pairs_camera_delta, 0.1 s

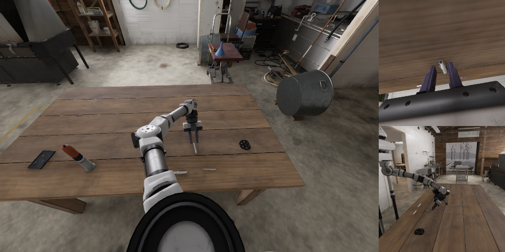R 30 95 841, 11 97 22, 99 -13 11, 26. Base. Camera 1479, 0 -67 -75

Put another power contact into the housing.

position x=+1 y=+8 z=+4 | base forward=+0 left=+0 turn_left=+0.0
